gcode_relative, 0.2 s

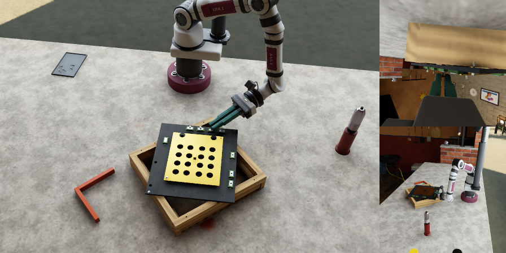R 316 128 92, 60 -74 -30, 78 63 1, 6. Camera 1135 170 966, -67 -10 -73, -15 99 0

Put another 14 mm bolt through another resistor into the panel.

G91 G1 X0.0 Y0.0 Z-3.5 A0.0 B0.0 C0.0 S0.2
